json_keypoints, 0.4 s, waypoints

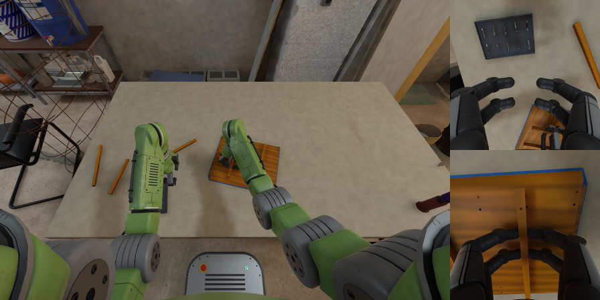R 552 -33 778, 0 0 -100, 28 96 0, 7, tips 18 -14 129, 18 10 128, -18 11 127, -18 -12 128. L 442 216 882, 0 0 -100, 100 0 0, 31, tips 18 24 130, 18 -23 130, -18 -23 130, -18 24 130. Base. Head 0 56. Camera 105 1 1566, 56 0 -83, 0 -100 0
{"right": {"points": [552.3, -33.3, 898.0, 548.2, -46.1, 778.0, 555.7, -20.0, 778.0], "thumb": [18.4, -13.6, 128.6], "index": [18.4, 9.5, 127.7], "middle": [-18.4, 10.7, 127.4], "ring": [-18.4, -12.1, 128.2]}, "left": {"points": [442.0, 216.1, 1001.6, 467.9, 216.2, 881.7, 416.7, 216.2, 881.6], "thumb": [18.4, 23.8, 130.2], "index": [18.4, -23.4, 130.5], "middle": [-18.4, -23.4, 130.3], "ring": [-18.4, 23.6, 130.1]}, "base": [0.0, 0.0, 0.000], "head": [0.000, 0.977]}

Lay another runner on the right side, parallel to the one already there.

{"right": {"points": [553.8, -31.1, 890.2, 551.1, -40.2, 770.1, 556.6, -21.0, 770.2], "thumb": [18.4, -12.5, 127.6], "index": [18.4, 5.7, 124.9], "middle": [-18.4, 5.5, 123.6], "ring": [-18.4, -6.3, 125.1]}, "left": {"points": [442.1, 216.2, 1001.6, 467.9, 216.3, 881.7, 416.9, 216.4, 881.5], "index": [18.4, -23.6, 130.5], "middle": [-18.4, -23.8, 129.8], "ring": [-18.4, 23.9, 130.1]}, "base": [-0.4, -0.3, 0.000]}
